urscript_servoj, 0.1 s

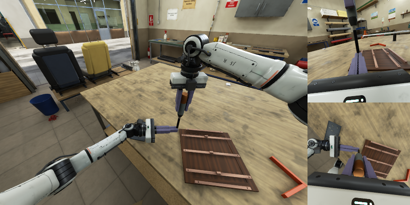R joints 96 10 -82 67 -88 101 43, 532 -40 1020, 0 0 -100, 25 -97 0, 30. L joints 29 24 -45 71 -45 47 -102, 528 -32 862, 25 -97 -2, -97 -25 0, 2. Torso joints 358. Base. Camera 155 17 1339, 77 15 -62, 20 -98 0
servoj([1.6807, 0.1803, -1.4235, 1.1711, -1.5366, 1.7669, 0.7539]) # right
rq_move(195) # right
servoj([0.5100, 0.4121, -0.7937, 1.2384, -0.7891, 0.8126, -1.7882]) # left
rq_move(252) # left
set_torso([0.358])
set_base([0.000, 0.000, 0.0000])

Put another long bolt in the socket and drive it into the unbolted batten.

servoj([1.6808, 0.1820, -1.4223, 1.1737, -1.5363, 1.7659, 0.7551]) # right
rq_move(254) # right
servoj([0.5087, 0.4116, -0.7923, 1.2381, -0.7876, 0.8138, -1.7909]) # left
rq_move(229) # left
set_base([0.000, 0.000, 0.0003])
